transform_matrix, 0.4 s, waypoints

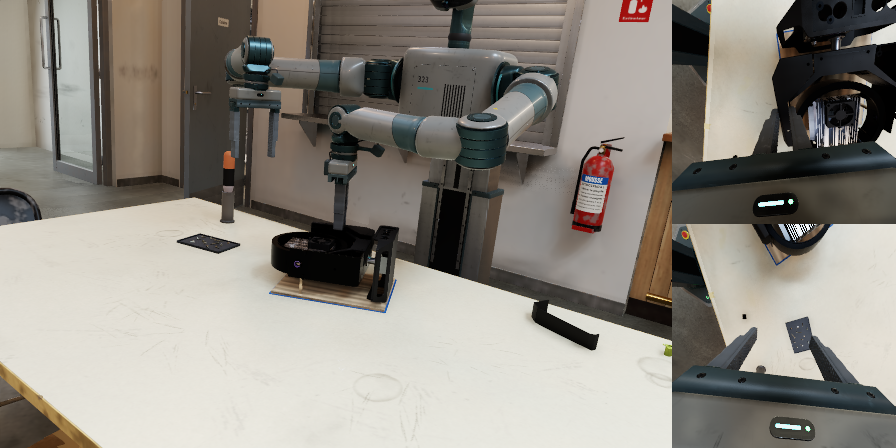R 517 -333 269, 0 1 -100, 96 -28 0, 98. L 473 -66 127, -5 -1 -100, 91 42 -5, 18. Base. Camera 1547 690 475, -79 -56 -26, -60 80 8
right matrix: 0.276 0.961 0.003 0.517 0.961 -0.276 0.007 -0.333 0.007 0.001 -1.000 0.269; gripper: 0.098
left matrix: -0.416 0.908 -0.046 0.473 0.909 0.416 -0.008 -0.066 0.012 -0.046 -0.999 0.127; gripper: 0.018
base: 0.000 0.000 0.000

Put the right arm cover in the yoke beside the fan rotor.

right matrix: 0.276 0.961 0.002 0.517 0.961 -0.276 0.006 -0.334 0.007 0.000 -1.000 0.269
left matrix: -0.430 0.901 -0.065 0.478 0.903 0.429 -0.021 -0.064 0.009 -0.068 -0.998 0.125; gripper: 0.016
